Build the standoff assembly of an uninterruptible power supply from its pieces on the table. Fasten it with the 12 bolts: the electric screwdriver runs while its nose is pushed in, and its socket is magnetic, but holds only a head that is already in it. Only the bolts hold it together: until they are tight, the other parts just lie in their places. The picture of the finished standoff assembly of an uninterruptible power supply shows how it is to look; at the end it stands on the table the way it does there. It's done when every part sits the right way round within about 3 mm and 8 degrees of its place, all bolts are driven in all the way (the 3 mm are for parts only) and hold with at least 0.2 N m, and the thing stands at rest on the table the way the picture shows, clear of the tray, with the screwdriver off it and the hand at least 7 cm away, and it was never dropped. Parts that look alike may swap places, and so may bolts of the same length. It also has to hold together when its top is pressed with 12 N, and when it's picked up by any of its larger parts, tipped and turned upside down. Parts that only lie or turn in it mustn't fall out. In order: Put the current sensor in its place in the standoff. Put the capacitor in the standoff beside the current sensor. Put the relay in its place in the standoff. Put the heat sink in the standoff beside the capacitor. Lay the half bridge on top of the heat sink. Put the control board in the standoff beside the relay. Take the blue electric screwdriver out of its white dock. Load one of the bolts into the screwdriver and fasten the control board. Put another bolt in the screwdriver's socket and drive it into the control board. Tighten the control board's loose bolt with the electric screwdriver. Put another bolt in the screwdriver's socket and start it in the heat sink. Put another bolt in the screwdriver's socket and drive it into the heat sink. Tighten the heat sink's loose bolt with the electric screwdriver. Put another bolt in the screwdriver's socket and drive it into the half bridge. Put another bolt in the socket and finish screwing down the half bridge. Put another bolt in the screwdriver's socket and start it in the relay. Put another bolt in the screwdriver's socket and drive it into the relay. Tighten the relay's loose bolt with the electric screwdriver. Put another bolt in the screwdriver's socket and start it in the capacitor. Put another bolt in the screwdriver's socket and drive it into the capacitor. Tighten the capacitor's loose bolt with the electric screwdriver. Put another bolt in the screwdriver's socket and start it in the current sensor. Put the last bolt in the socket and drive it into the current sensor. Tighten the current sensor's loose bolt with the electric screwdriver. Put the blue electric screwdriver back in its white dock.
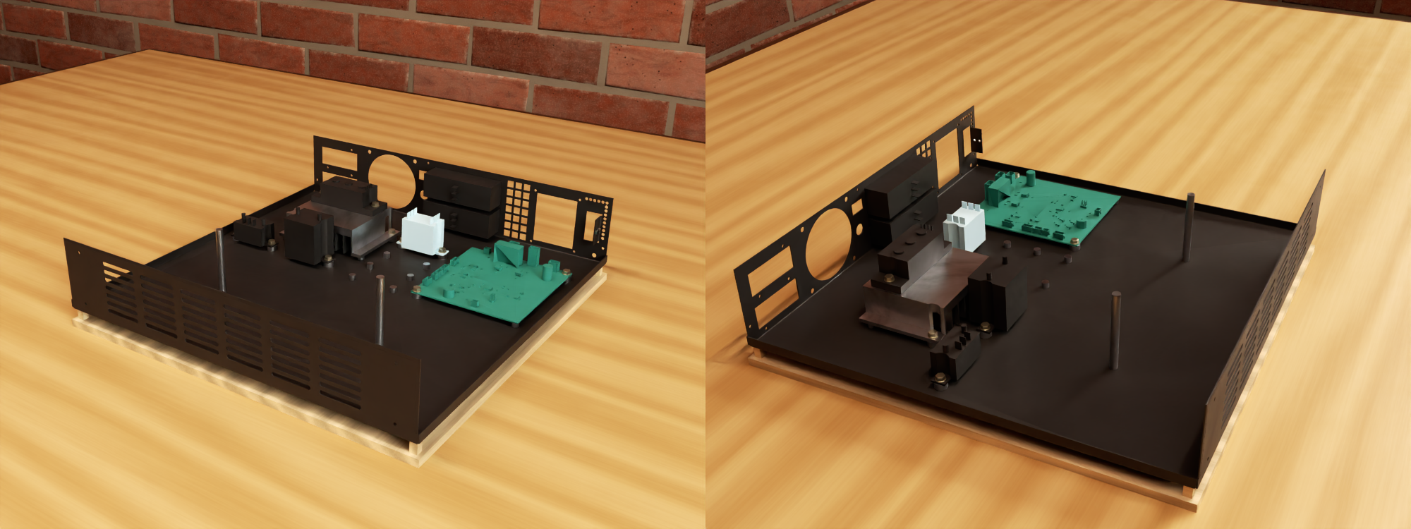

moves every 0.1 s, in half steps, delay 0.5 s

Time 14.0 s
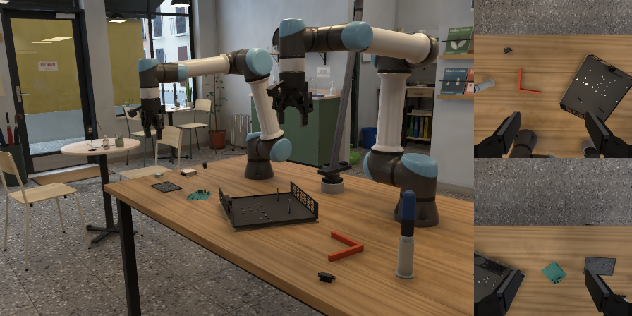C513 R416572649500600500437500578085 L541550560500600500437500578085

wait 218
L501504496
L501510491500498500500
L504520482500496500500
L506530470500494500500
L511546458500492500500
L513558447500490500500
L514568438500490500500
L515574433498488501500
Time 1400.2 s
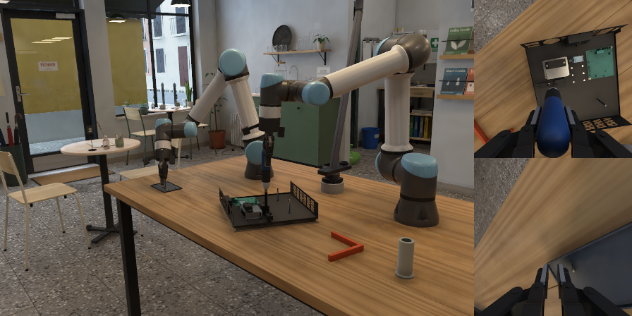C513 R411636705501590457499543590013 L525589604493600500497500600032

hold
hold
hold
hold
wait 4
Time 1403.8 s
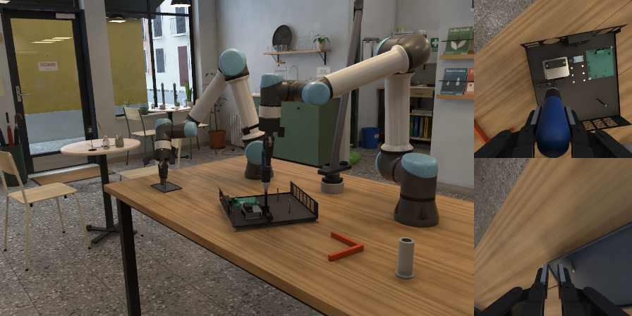C513 R411636705501590457499543590013 L525589604493600500497500600032

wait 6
L501498502
L500502506
L499504509
L499504504
L500502500
L500502500
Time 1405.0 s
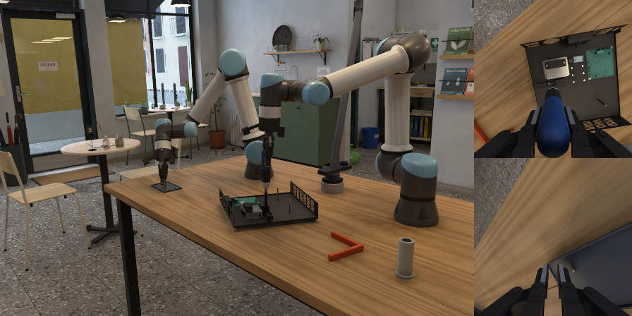C513 R411636705501590457499543590013 L525589604493600500497500600032

L500502500
L500502500
L500502500
L500502500
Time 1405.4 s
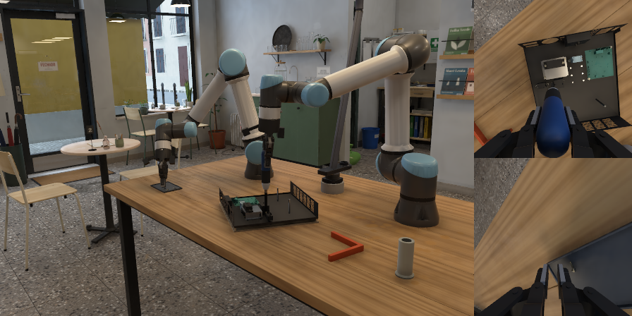C513 R411636705501590457499543590013 L525590606493600500497500600032

L500502500
L500502500
L502502499
L502502499
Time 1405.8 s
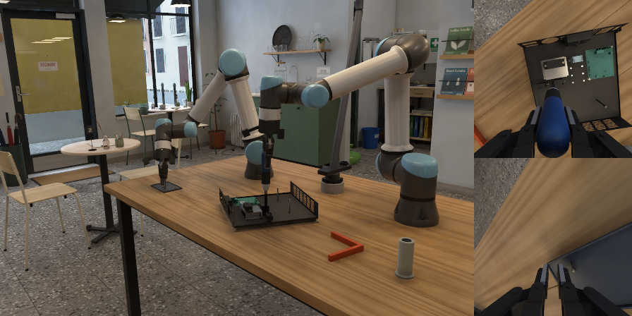C513 R411636705501590457499543590013 L525591606493600500497500600032

L500502500
L500502500
L500498500
hold
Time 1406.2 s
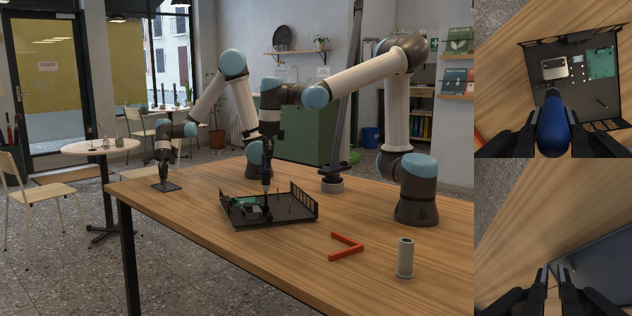C513 R411636705501590457499543590013 L525592606493600500497500600032

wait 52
L500502500
L500506500
L500508500
L500510500
hold
hold
L500508500
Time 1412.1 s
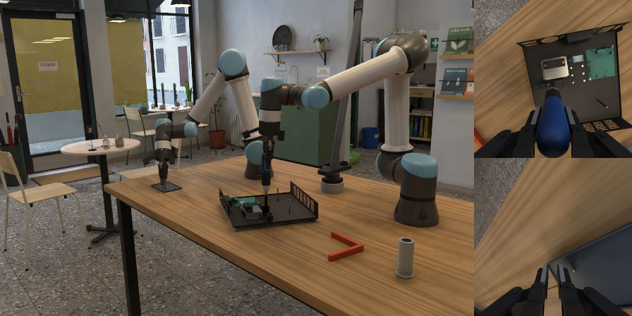C513 R411636705501590457499543590013 L525592606493600500497500600032

hold
hold
hold
hold
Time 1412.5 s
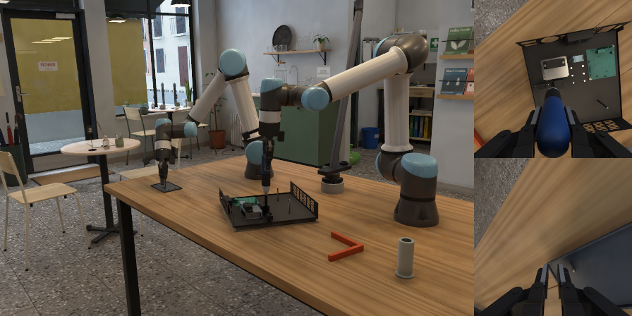C513 R411636705501590457499543590013 L525593606493600500497500600032

L502508499
hold
L500508500
hold
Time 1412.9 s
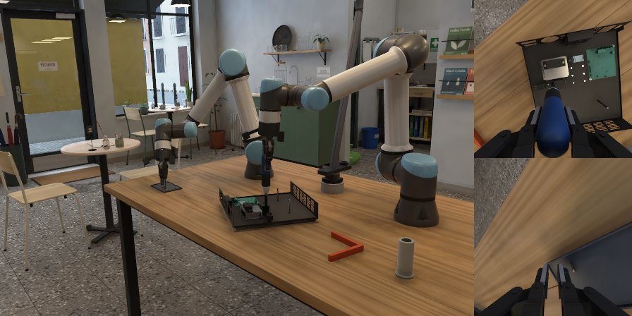C513 R411636705501590457499543590013 L525593606493600500497500600032

hold
L503508501498500501500
hold
L500508500
